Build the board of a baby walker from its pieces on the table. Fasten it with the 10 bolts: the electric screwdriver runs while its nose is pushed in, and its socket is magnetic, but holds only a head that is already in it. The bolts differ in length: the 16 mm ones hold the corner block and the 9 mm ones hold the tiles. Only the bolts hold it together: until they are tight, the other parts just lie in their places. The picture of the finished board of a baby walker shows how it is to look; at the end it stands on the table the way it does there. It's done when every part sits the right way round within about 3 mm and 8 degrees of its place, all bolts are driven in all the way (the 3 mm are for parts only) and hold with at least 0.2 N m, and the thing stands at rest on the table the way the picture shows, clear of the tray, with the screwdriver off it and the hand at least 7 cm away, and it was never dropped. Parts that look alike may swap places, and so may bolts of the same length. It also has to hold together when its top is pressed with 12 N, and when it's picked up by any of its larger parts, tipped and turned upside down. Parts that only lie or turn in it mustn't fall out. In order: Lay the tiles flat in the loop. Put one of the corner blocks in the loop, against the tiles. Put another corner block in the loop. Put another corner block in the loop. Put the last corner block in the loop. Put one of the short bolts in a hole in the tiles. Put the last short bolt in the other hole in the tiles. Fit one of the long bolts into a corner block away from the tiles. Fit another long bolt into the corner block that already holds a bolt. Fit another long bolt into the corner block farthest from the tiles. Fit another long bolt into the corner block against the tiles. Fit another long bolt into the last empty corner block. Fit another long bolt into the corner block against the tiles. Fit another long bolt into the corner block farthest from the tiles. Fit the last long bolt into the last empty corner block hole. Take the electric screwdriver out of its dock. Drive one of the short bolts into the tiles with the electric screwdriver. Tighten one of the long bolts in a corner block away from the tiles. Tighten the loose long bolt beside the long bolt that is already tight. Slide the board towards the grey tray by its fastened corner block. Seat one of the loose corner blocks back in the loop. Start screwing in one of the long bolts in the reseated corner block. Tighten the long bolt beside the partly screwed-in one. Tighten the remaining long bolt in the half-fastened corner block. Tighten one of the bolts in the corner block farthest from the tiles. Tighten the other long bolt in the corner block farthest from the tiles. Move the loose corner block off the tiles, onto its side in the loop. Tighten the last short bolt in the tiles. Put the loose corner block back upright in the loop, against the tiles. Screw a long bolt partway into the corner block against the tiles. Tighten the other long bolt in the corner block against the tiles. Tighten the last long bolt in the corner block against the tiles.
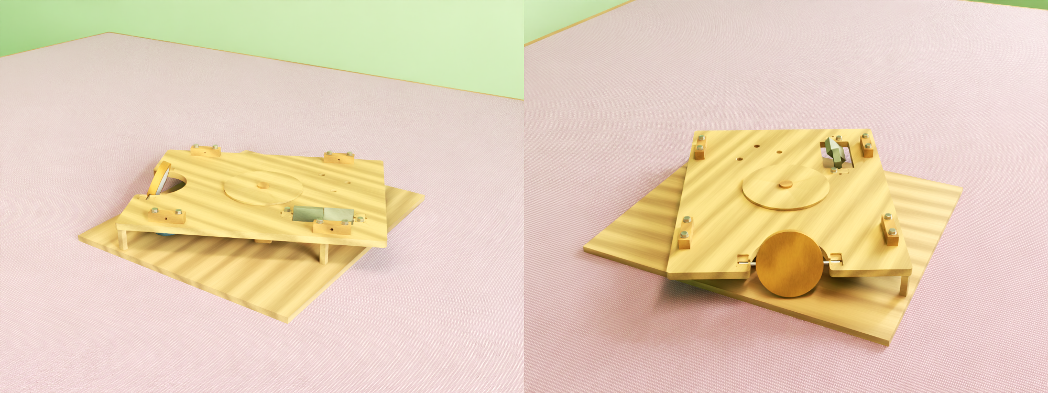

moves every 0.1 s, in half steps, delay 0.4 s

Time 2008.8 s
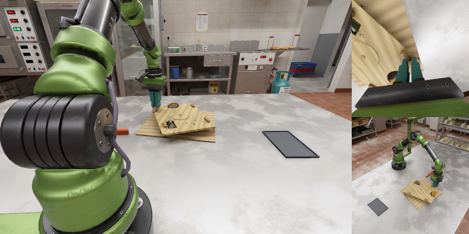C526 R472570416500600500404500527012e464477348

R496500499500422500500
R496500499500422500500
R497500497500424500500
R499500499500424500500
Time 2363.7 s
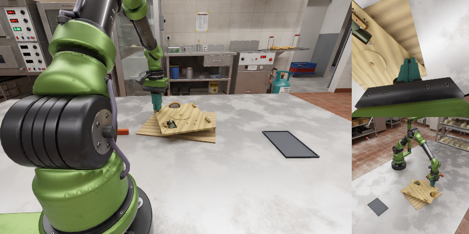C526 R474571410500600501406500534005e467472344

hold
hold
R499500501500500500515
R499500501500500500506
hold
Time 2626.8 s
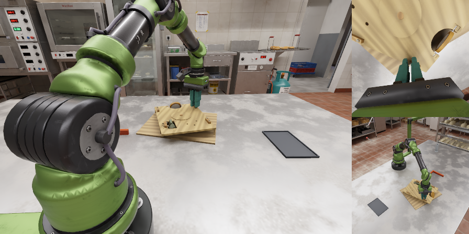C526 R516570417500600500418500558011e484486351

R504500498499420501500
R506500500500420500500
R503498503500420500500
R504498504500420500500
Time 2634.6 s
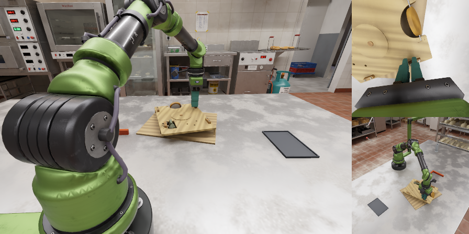C526 R515570418500600500493500600011e479488354

R504498498499420499500
R504498498500420500500
R503500500500420500500
R504500498500420500500
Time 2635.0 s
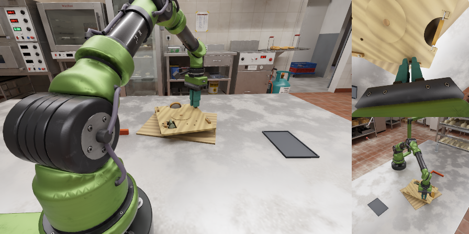C526 R515570417500600500439500579011e483486352

R504500498500420500500
R504500498500422500500
R503502500500422500500
R504502501500420500500
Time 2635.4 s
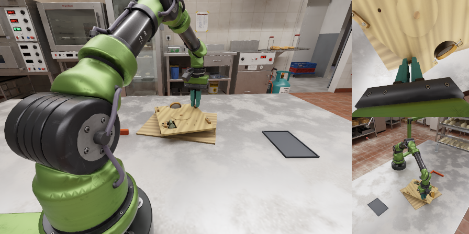C526 R516570417500600500405500531011e486486350

R506502503499420499500
R504500504499420499500
R502500504500420500500
R502500504500420500500
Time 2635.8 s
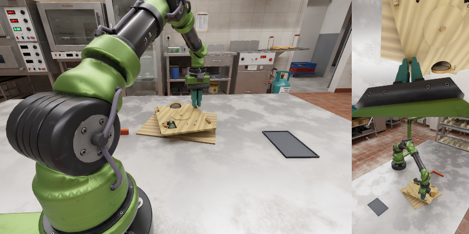C526 R517570417500600500404500474011e490486349

R503500503500420500500
R503500503500420500500
R502500504500420500500
R500500506499420499500
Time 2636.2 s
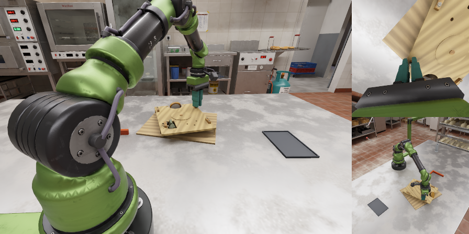C526 R518570417501600500435500424011e493487348

R499500504499420499500
R499500501500428500500
R499500501500444500500
R497500503500462500500
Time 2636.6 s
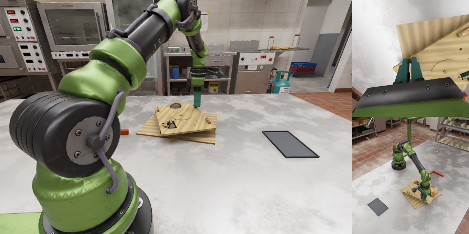C526 R518570418500600500488500401011e496488348

R499500501500482500500
hold
hold
hold
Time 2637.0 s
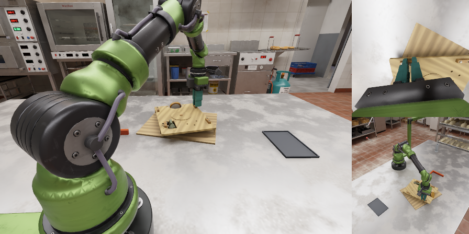C526 R518570419501600500539500408011e497489347

hold
hold
hold
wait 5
R500500500500500500497
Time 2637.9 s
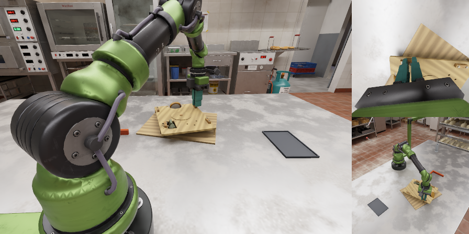C526 R518570419501600500546500411011e498489347

R500500500500500500508
hold
hold
R500500500500500500497
hold
R500500500500500500497
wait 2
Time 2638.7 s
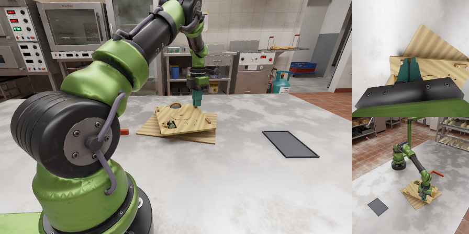C526 R518570419501600500546500411009e498489347

R500500500500500500508
hold
R500500500500500500497
hold
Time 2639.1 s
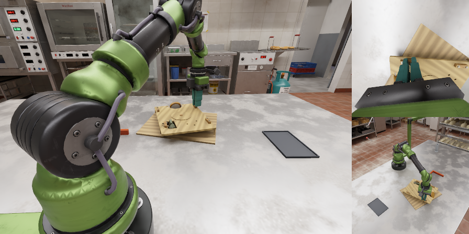C526 R518570419501600500546500411009e498489347

hold
R500500500500500500508
R500500500500500500508
R500500500500502500500
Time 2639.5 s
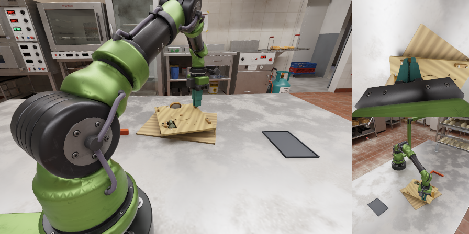C526 R518570419501600500546500411007e498489347

R500500500500514500500
R501500499500532500500
R503500497500552500500
R503500494500570500500
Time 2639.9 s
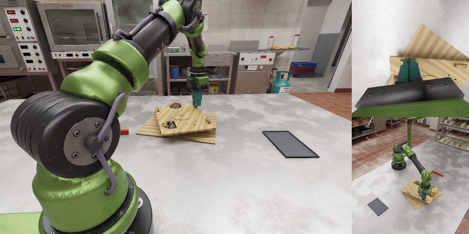C526 R518570419501600500546500411006e498489347

R503500494500578500500
R503500494500580500500
R500500494500580500500
R500500494499580499500
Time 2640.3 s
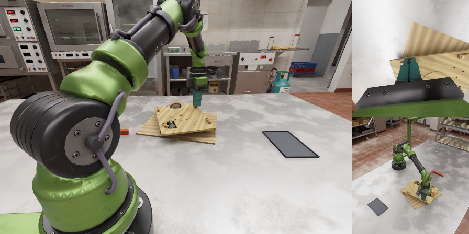C526 R518570419500600500519500402006e497489347

R498500496499580499500
R496500496500580500500
R496500496500580500500
R496500496499580501500
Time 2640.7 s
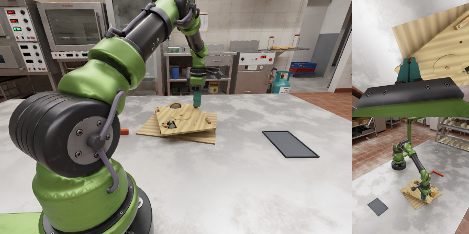C526 R518570418500600500461501408006e494487348

R496500496499580501500
R496500496500580500500
R494500497500580500500
R494498497499580501500
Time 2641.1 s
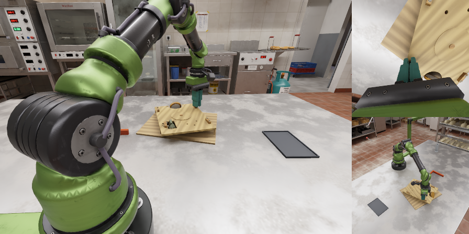C526 R517570417501600500416501446006e491486349

R493498499499580501500
R493498502500580500500
R494498503501580501500
R496498504501580501500
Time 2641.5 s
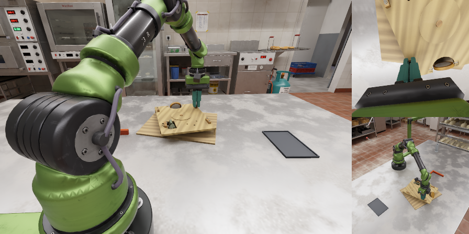C526 R517570417501600500400501502007e488486350

R497498503500580500500
R497498503501580499500
R499498504501580499500
R497498506500580500500
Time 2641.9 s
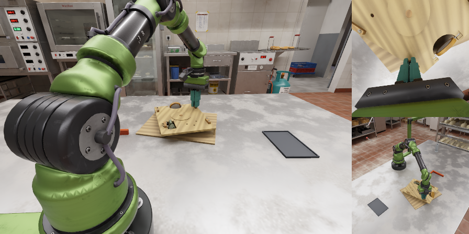C526 R516570417500600500418500557006e484486351

R499498504500578500500e492504506
R500498503501578499500
R502498504501566499500
R502500504500548500514
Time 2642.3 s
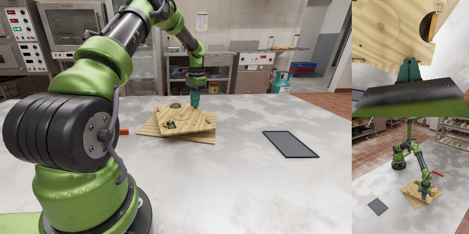C526 R515570418500600500464500593007e481487353

R500498503501526501505
hold
hold
hold
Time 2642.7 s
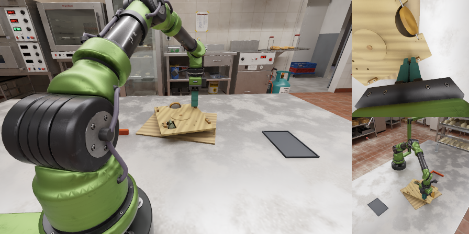C526 R515570418501600500515500599007e478488354

R501502499499486499500
R500502497499468499500
R500502497500446500500
R501500496500428500500
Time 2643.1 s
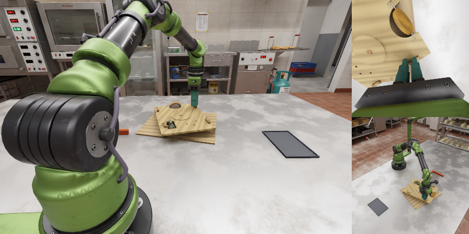C526 R515570419500600501522499598012e478488354

R501498496500422500500
R500498494500420500500
R503500494500420500500
R503500497500420500500
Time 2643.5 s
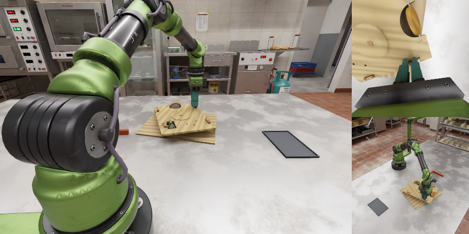C526 R515570418500600500493500600012e479488354

R504500498499420499500
R504502498499420499500
R504500498499420501500
R504500498499420501500
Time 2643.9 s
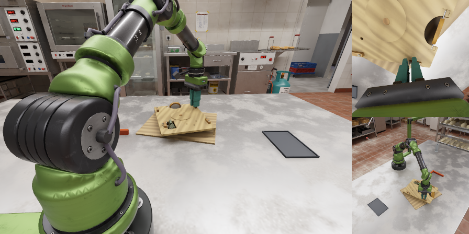C526 R515570417500600501445500583012e482486352

R503500500500420500500
R504502501500420500500
R504500501500420500500
R503500500500420500500
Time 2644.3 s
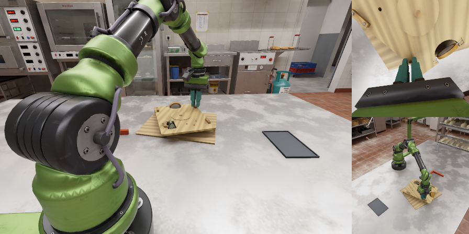C526 R516570417500600500405500531012e486486350

R501500501500420500500
R503500503499422499500
R503500503499422499500
R503502503500420500500
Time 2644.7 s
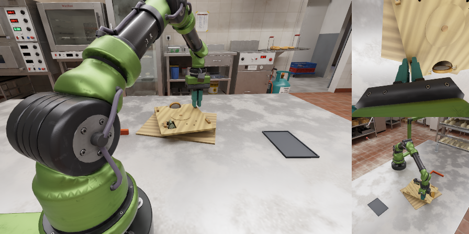C526 R517570417500600500404500473012e490486349

R503502503500420500500
R502500504500420500500
R499500504500420500500
R500500503500420500500
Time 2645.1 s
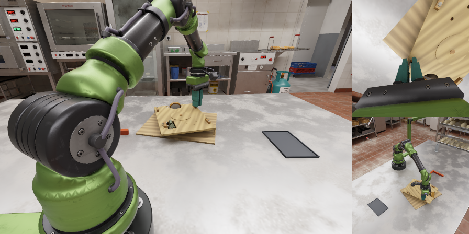C526 R518570417501600500435500424012e492487348

R502498504500420500500
R499498504500422500500
R500500503500434500500
R499502501500452500500
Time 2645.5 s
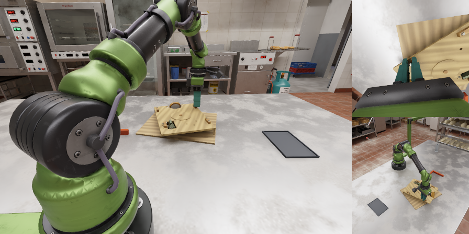C526 R518571418501600500488500401012e495488348

R499500501500474500500
R499500501500490500500
hold
R500500500
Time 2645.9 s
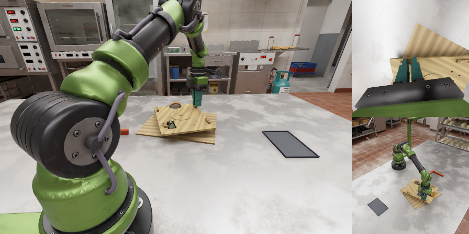C526 R518570419501600500539500408012e497489347

hold
hold
hold
hold
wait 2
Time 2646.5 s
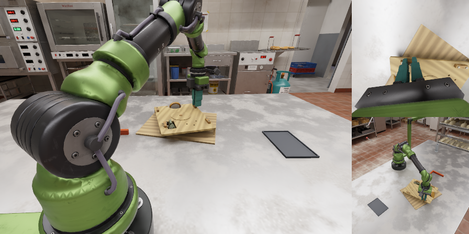C526 R518570419501600500546500411012e498490347

hold
hold
hold
R500500500500500500497
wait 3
R500500500500500500497
hold
R500500500500504500500
R501500499500520500508
R503500497500538500500
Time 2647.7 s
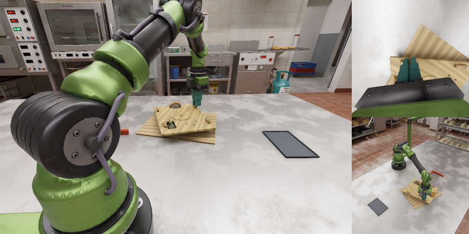C526 R518570419501600500546500411006e498490347

R503500497500558500500
R501500496500574500500
R501500496500580500500
R501500496500580500500
